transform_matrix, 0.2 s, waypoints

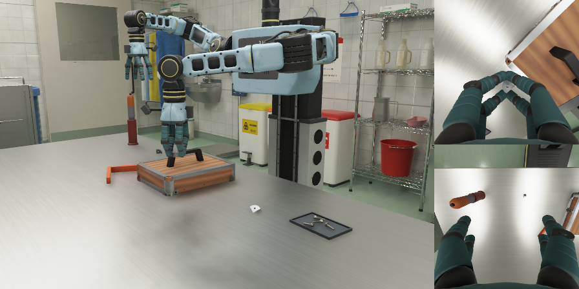R 352 -439 305, 0 0 -100, 0 100 0, 112, tips 19 -66 131, 19 66 131, -19 66 131, -19 -66 131. L 547 117 128, 1 0 -100, -75 -66 -1, 0, tips 19 4 131, 19 -6 131, -19 -6 131, -19 5 131. Base. Camera 1092 958 366, -62 -76 -22, -77 63 -1
right matrix: -1.000 -0.001 -0.003 0.352 -0.001 1.000 0.005 -0.439 0.003 0.005 -1.000 0.305; gripper: 0.112; thumb: 0.019 -0.066 0.131; index: 0.019 0.066 0.131; middle: -0.019 0.066 0.131; ring: -0.019 -0.066 0.131
left matrix: 0.661 -0.750 0.007 0.547 -0.750 -0.661 0.003 0.117 0.003 -0.007 -1.000 0.128; gripper: 0.000; thumb: 0.019 0.004 0.131; index: 0.019 -0.006 0.131; middle: -0.019 -0.006 0.131; ring: -0.019 0.005 0.131
base: 0.000 0.000 0.000

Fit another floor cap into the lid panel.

right matrix: -1.000 -0.001 -0.003 0.351 -0.001 1.000 0.000 -0.436 0.003 0.000 -1.000 0.306
left matrix: 0.661 -0.750 0.007 0.547 -0.750 -0.661 0.000 0.120 0.004 -0.006 -1.000 0.128; thumb: 0.019 0.003 0.131; index: 0.019 -0.004 0.130; middle: -0.019 -0.005 0.130; ring: -0.019 0.004 0.130
base: 0.000 -0.003 0.000
